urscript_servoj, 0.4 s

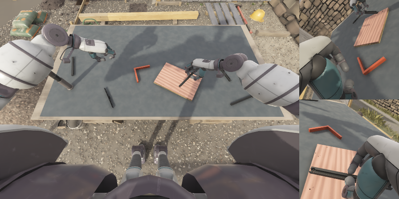R joints 30 65 -35 112 83 -42 -14, 552 -271 112, -7 24 -97, 75 65 11, 1, tips 25 43 133, 28 72 135, 9 56 78. L joints 39 60 -30 111 91 -56 -53, 609 258 209, 24 -12 -96, -22 96 -17, 10, tips 25 -37 133, 26 -80 136, 9 -55 93. Torso joints 533. Base. Head 0 68. Camera 130 0 724, 38 0 -93, 0 -100 0
servoj([0.5181, 1.1364, -0.6148, 1.9544, 1.4435, -0.7385, -0.2370]) # right
rq_move(253) # right
set_thumb([0.025, 0.043, 0.133]) # right
set_index([0.028, 0.072, 0.135]) # right
set_middle([0.009, 0.056, 0.078]) # right
servoj([0.6809, 1.0487, -0.5271, 1.9444, 1.5840, -0.9829, -0.9269]) # left
rq_move(234) # left
set_thumb([0.025, -0.037, 0.133]) # left
set_index([0.026, -0.080, 0.136]) # left
set_middle([0.009, -0.055, 0.093]) # left
set_torso([0.533])
set_base([0.000, 0.000, 0.0000])
set_head([0.0021, 1.1850])

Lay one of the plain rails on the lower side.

servoj([0.5107, 1.1546, -0.6479, 1.9152, 1.4608, -0.7695, -0.5563]) # right
rq_move(255) # right
set_thumb([0.025, 0.047, 0.131]) # right
set_index([0.028, 0.067, 0.133]) # right
set_middle([0.009, 0.056, 0.079]) # right
servoj([0.7086, 1.0692, -0.5508, 1.8876, 1.5911, -1.0717, -0.8579]) # left
rq_move(233) # left
set_index([0.026, -0.080, 0.135]) # left
set_base([0.000, 0.000, 0.0001])
